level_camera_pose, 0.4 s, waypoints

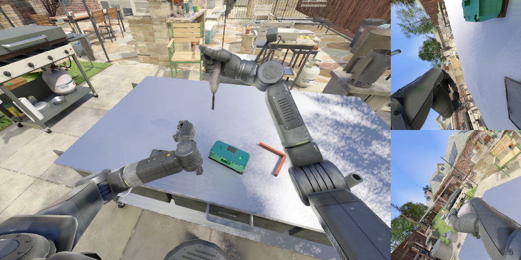R 1 156 475, -98 -9 -16, -16 -3 99, 0, tips 37 65 102, 20 34 73, 5 33 73, -9 28 70, -21 27 69. L -87 460 445, -69 43 58, -63 5 -78, 0, tips 17 -38 106, 19 -52 108, 7 -43 71, -10 -41 64, -22 -40 58. Base. Head 14 41. Camera 597, -1 71 71, 100 1 0
R500539369402491484484497599000t500500500i500500500m500500500r500500500l500500500 L478615361431543558437505422000t500500500i500500500m500500500r500500500l500500500 B500500500 E500500

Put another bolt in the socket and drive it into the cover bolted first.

R484545370401492485485498599000t497507495i503511480m500510482r498514481l500512478 L499612359436531571425494434000t500499500i500501499l501501499 E499500
